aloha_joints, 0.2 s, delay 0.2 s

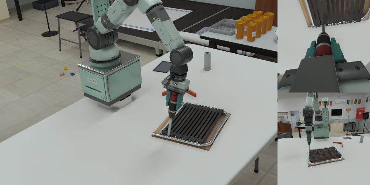R joints 4 42 0 98 -10 47 -100, 481 -95 181, -13 -12 -98, 96 22 -15, 37. Camera 1361 -1194 1006, -62 63 -47, 74 67 -8
[0.070, 0.738, -0.007, 1.707, -0.172, 0.823, -1.749, 0.39]

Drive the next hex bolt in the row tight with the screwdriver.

[0.129, 0.706, 0.024, 1.768, -0.147, 0.749, -1.799, 0.00]
